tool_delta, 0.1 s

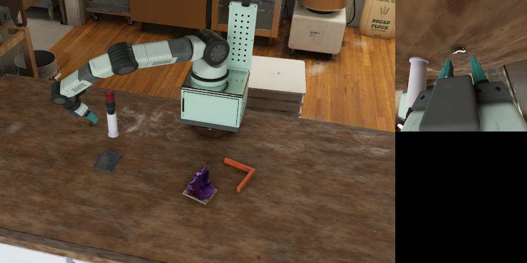R -432 1186 1700, 40 81 43, -73 -1 68, 43. Camera 1228, 2 59 81, 100 -3 0

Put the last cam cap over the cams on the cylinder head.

R507501507
